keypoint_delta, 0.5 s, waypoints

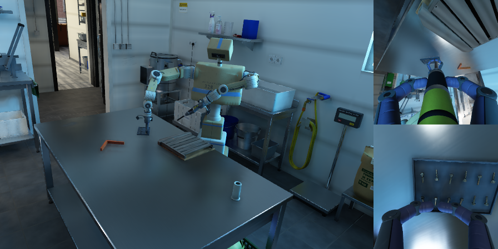R -253 889 2007, 0 100 0, -8 0 100, 6, tips 0 -12 130, 0 11 130. L 67 682 1963, -75 66 7, -10 0 -99, 25, tips 0 22 130, 0 -19 130. Base. Camera 894, 3 37 93, 100 -7 0

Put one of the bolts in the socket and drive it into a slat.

R500504500500500496500500505t500500501i500500500 L500500500502499514499499484t500481490i500530478 B500500500
